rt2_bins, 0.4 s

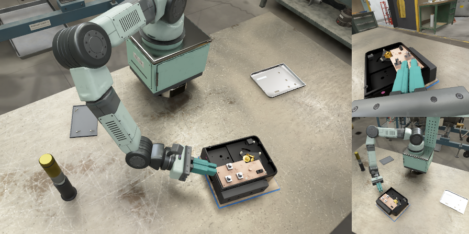R 468 -153 108, 66 73 -19, 75 -66 6, 6. Camera 662 -488 829, -46 40 -80, 57 82 8

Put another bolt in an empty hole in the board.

0 131 146 125 136 134 134 255
